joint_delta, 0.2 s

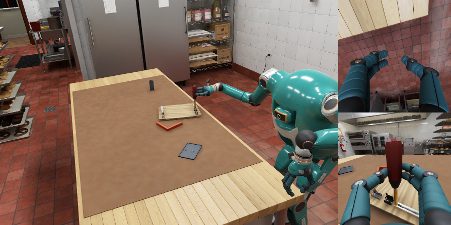R joints 5 36 67 78 120 -70 12, 359 -672 900, 98 19 3, 18 -98 1, 24, tips 0 -20 144, 12 21 146, -12 20 147. L joints 69 105 -47 118 -79 80 -161, 410 399 893, 0 0 -100, -96 27 0, 29, tips 0 24 145, 12 -22 146, -12 -23 146. Torso joints 403. Base. Camera 1092 1000 1669, -26 -85 -45, -94 33 -7

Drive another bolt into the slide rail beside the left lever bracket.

R502500499490499496494485t500526488i500478491m500477491 L501499501499501502501500t500500500i500499500m500500500
